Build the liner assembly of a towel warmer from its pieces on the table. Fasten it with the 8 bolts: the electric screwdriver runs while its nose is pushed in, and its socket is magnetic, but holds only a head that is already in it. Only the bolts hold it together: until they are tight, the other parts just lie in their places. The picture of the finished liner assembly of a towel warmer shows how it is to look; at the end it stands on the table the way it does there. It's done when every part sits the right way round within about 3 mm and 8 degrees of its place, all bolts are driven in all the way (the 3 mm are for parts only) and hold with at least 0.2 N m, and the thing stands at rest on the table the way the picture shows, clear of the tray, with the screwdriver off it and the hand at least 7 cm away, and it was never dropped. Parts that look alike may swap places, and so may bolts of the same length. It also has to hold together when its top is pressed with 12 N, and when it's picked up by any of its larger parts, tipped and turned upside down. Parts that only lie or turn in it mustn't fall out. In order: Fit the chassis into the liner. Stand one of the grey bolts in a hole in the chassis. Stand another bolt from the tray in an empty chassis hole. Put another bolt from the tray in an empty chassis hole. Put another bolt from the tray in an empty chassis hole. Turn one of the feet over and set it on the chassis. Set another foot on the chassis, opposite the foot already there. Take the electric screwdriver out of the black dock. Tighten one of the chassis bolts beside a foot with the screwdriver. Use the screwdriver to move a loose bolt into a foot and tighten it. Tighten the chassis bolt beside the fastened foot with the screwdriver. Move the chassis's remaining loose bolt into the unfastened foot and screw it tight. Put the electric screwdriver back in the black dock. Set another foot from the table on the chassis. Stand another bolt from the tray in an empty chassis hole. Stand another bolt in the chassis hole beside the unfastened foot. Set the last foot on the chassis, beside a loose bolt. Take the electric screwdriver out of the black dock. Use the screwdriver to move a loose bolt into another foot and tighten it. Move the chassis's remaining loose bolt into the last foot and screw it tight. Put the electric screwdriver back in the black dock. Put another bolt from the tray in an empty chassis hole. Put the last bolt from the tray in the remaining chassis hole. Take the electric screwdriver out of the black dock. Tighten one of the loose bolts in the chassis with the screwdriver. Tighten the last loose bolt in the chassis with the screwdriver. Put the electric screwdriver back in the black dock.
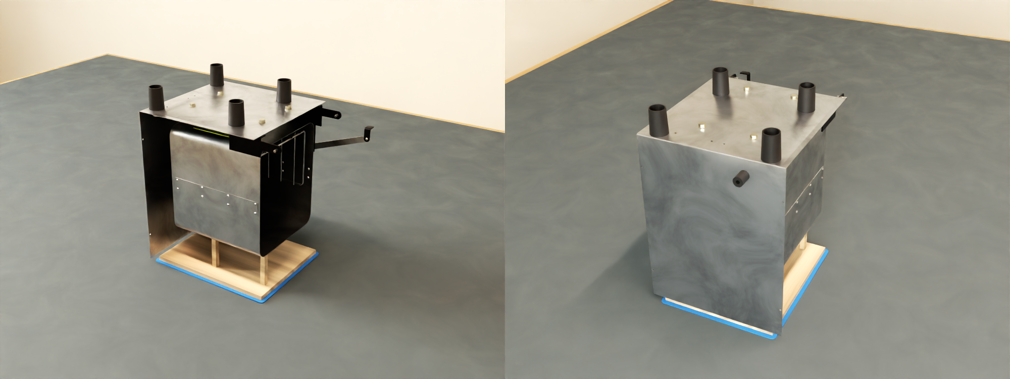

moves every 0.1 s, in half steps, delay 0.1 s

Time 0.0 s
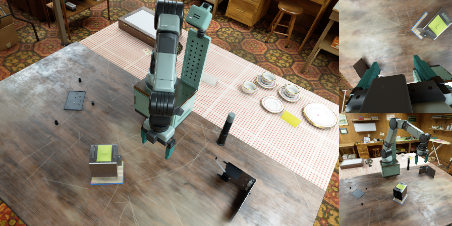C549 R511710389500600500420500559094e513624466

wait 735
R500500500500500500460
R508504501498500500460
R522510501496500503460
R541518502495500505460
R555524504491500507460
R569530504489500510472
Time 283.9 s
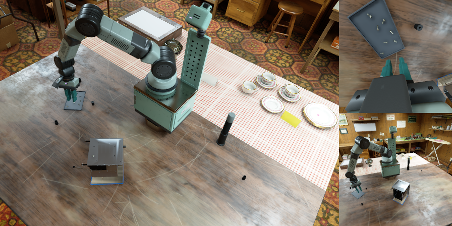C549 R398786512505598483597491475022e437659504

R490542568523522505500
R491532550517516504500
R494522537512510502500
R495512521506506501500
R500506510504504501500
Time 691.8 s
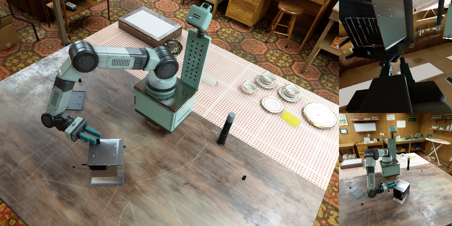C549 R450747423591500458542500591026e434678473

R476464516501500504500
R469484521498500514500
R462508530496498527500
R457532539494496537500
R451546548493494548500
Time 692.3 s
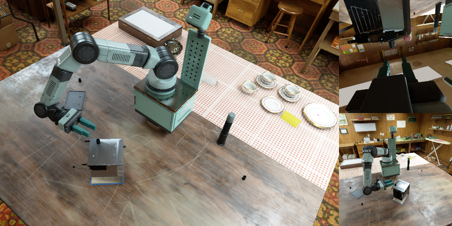C549 R443742428591509459541506591034e434673478

R442556557492492556500
R435560562491488560500
R433560563493484560500
R431558565495482559500
R431556563497480559500
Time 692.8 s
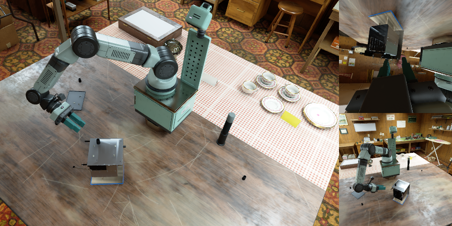C549 R427757443579550464522531592034e434669483

R429556563499476559500
R425556568501472559500
R427556566504470556500
R427554566506470554500
R429554565508468551500
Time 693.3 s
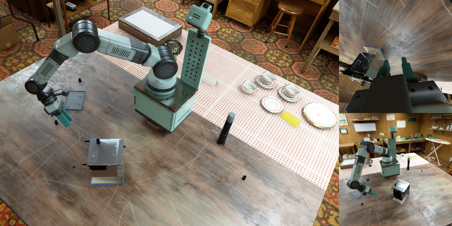C549 R406772461549585478481534592034e435666487

R427554568512466553500
R432548561513468549500
R441540553514472540500
R456534541511478531500
R470532527507486521500
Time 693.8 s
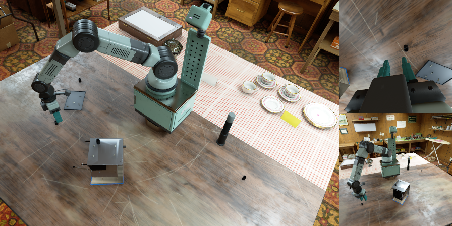C549 R387786478510599496444509582034e435666487

R484526515506494511500
R497516505
R500508500500500502500
R500504500
hold
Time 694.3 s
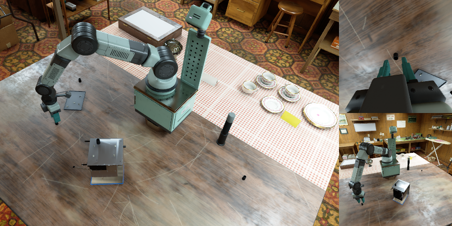C549 R383791481500600500438500578034e434669487

hold
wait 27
R500502500500500500494
R498512500
R496522499500500500493
R496528499
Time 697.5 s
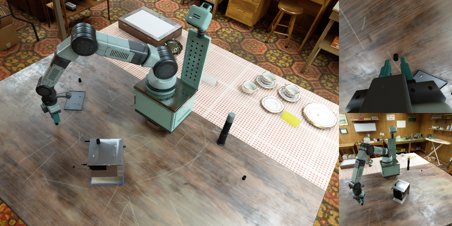C549 R383793481500600500438500578024e433670487

R496528499
R498522500
R498512500
hold
hold
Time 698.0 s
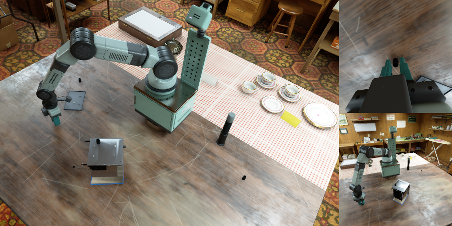C549 R382799481500600500438500578024e431675486

R500500500500500500476
hold
hold
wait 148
R500498500
R500488500
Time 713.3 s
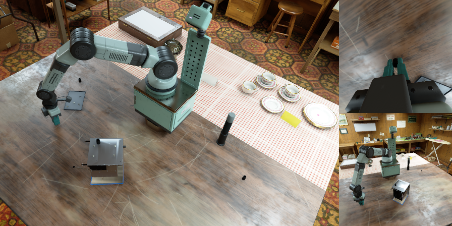C549 R382799481500600500438500578014e431675486

R500474500
R502458498
R505448493502504500500
R513442482502514500500
R522436470500524500500
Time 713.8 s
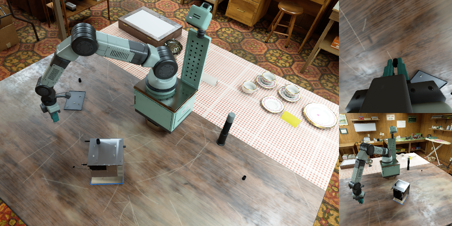C549 R383791481500600500439500579014e434669486

R531430461500532498500
R536424454500538498500
R537422450500540500500
R537424452500540500500
R537422450500540500500
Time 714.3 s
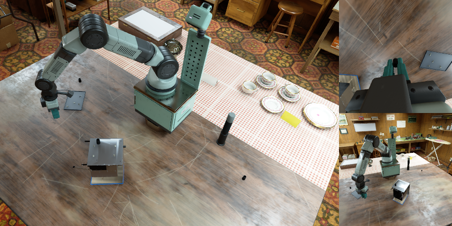C549 R391771470500600500466500594014e447653477

R537420448500542498500
R539422448500542498500
R543422447500542498500
R548432444500540500500
R554442441500540500500
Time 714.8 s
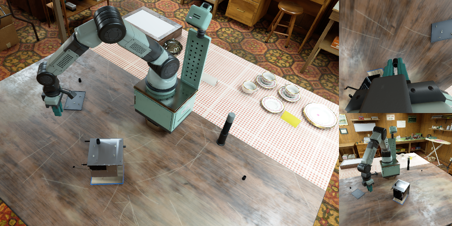C549 R402749456500600500504500600014e464640470

R559452438502540500500
R563460436500540498500
R571470435500538498500
R573480436500534500500
R577490436500532500500
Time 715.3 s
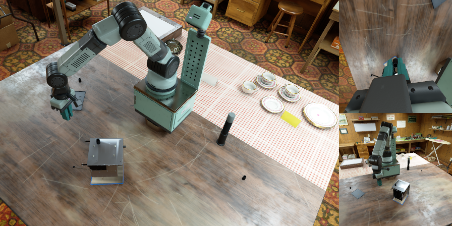C549 R419737440500600500540500591014e481632465

R577500436500532500500
R576504438500530500500
R580504437500530500500
R578506444500530500500
R579510446500528498500
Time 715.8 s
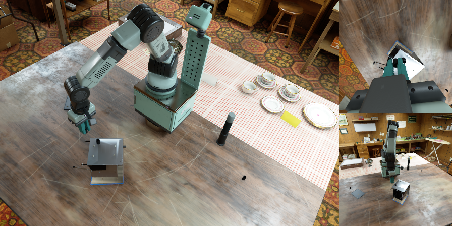C549 R440736422500600500566500575014e495630460

R584514443500528498500
R585516445500530500500
R584518451498528500500
R579520458498526500500
R565522464500522500500
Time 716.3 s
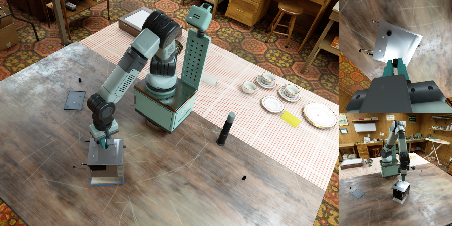C549 R463740408500600500584500555014e508631455

R552524470500518500500
R534528481500510498500
R517532491500504498500
R506524497
R500516500
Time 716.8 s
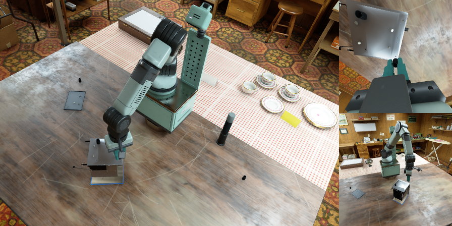C549 R476747402500600500590500543014e514635449

R500506500
hold
hold
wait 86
R500502500
R498508500500500502500
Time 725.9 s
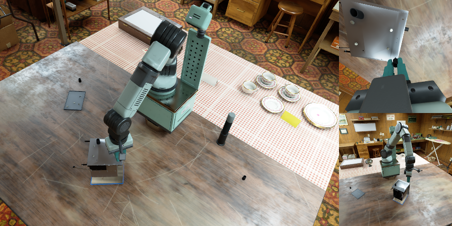C549 R476749402500600500590500543014e514636448

R498514500502500502500
R500514500
R502512500
R500508500
R500504500
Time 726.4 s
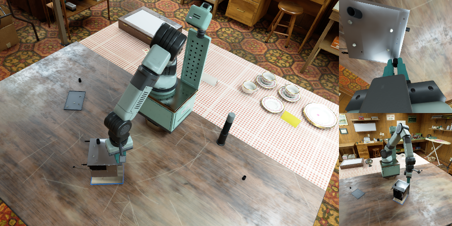C549 R476752402500600501590500543014e514637446

hold
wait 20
R500502500
hold
hold
hold
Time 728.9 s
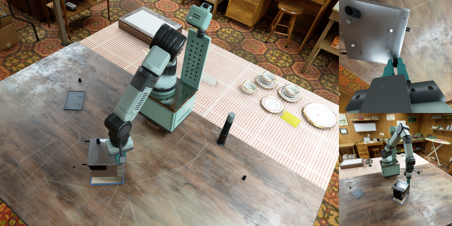C549 R476753402500600501590500543014e514638446

hold
hold
hold
hold
hold
hold
R500500500500500500515
R500500500500500500512
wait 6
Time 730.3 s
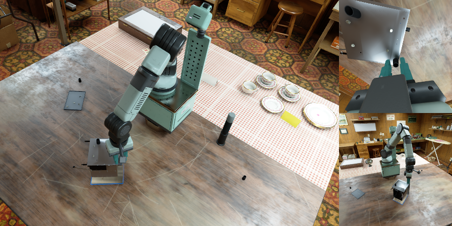C549 R476753402500600501590500543026e514638446

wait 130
R500492500
R500480500
R500464500
R500452500
R500458498
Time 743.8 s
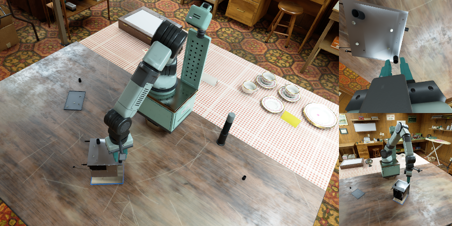C549 R476747402500600501590500543026e515636448

R500478498e481486521
Re461488520
Re458490518
Re460492518
Re460494516
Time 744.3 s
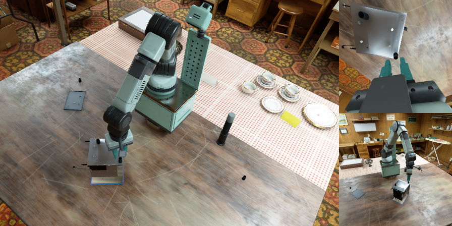C549 R476743401500600501590500543026e509632454

Re464496516
Re464496516
Re462498516
R500500502500500500528e464498516
R507484505500496500500
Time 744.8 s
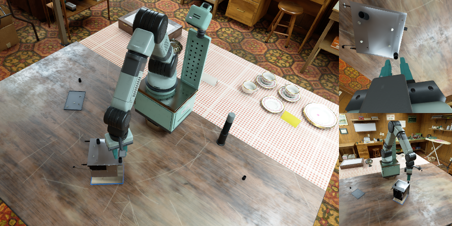C549 R476743401500600501590500543026e498631458

R515462508500490500500e502482530
R535460517500482500500
R551474529500472500500
R568482538500460500500
R582484544500454500500
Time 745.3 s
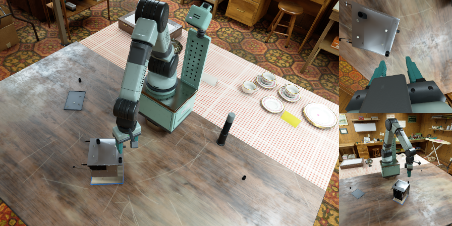C549 R487735408499600500579501562054e501624469

R588484547502452500500
R588484549502450498500
R591484551500448498500
R590486549500448500500
R592488549502446500500
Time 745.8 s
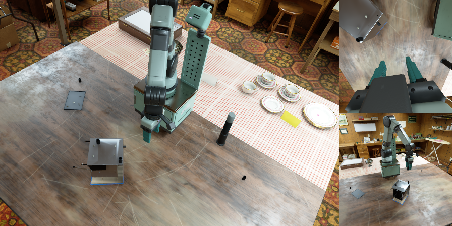C549 R508731420499600500546501589054e508619480

R592488549502444498500
R592488545500444498500
R592490545500442500500
R594494545502438500500
R589496539502438498500
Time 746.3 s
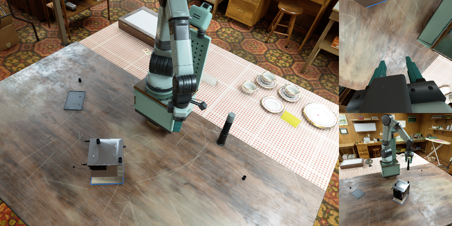C549 R536728435499600500487500599054e517616493

R593498541502434498500
R593500541500434500500
R591502539500436500500
R591504541502436498500
R591508543502436498500
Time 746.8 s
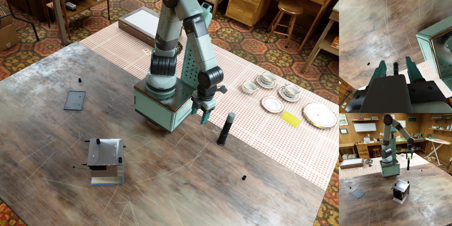C549 R558728445499600499436500577054e520616494

R594510545500436498500e512508458
R591514543500440500500
R594516545502440500500
R592516545502440498500
R590516545502442498500
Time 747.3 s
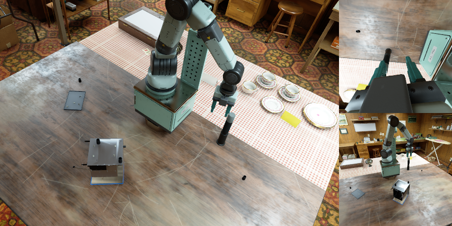C549 R583732458499600500404499528054e525619482

R581516540500448498500
R570516534500456498500
R548522523500470500500
R531530516500480500500
R515528506500490500500
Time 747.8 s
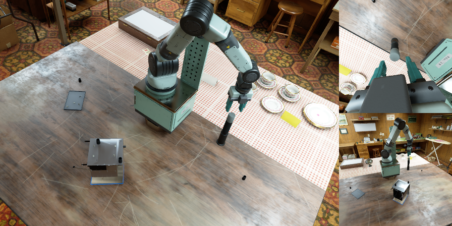C549 R601737467500600500401500488054e538626470

R504518501
R500508500
hold
hold
hold
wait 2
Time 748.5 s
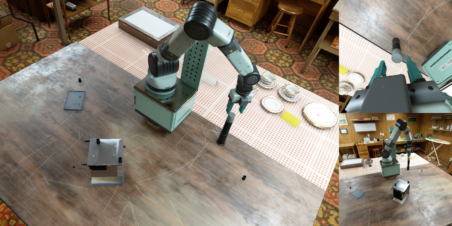C549 R602740468500600500401500485054e541628468

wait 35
R500504500
R498514498
R493528497
R493546497
R493562497
R495568497
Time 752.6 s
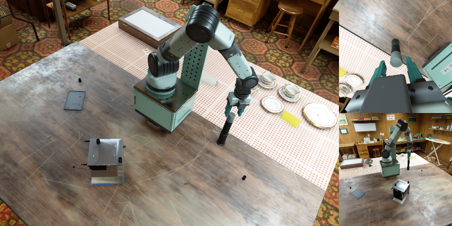C549 R602747467500600500401500485054e544630465

R498566498
R500556500
R500546502
R500528500
R500514500
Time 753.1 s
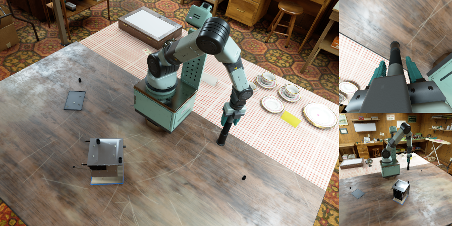C549 R601764467500600500401500485054e555638461

R500506500
hold
hold
R500500500500500498460
R500500500500500498460
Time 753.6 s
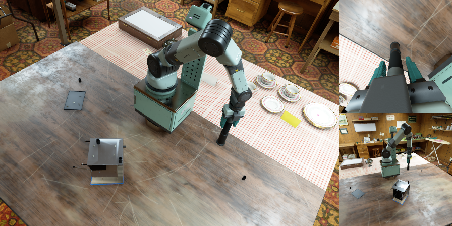C549 R601765467500600500401500485054e556639461

R500500500500500500460
hold
R500500500500500500460
R500500500
hold
hold
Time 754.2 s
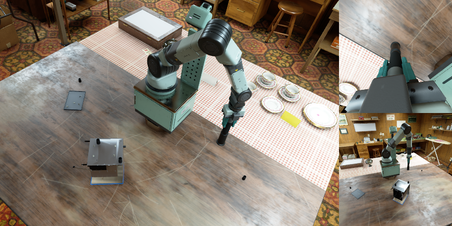C549 R601765467500600500401500485035e556638461

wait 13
R500492500e491498493
R500480500
R500460500
R502442500
R502434498
R502428500
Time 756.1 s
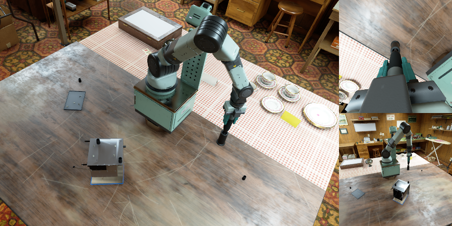C549 R601757467500600500401500485035e550635462

R500432500
R500440500
R500450500
R500462500
R500474500
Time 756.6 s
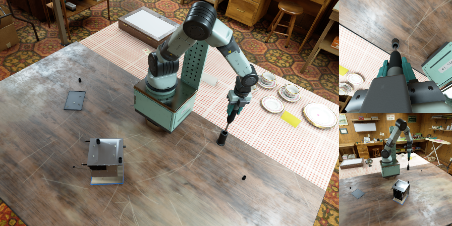C549 R601740467500600500401500485035e540627468

R500484498
R502492500
hold
hold
hold
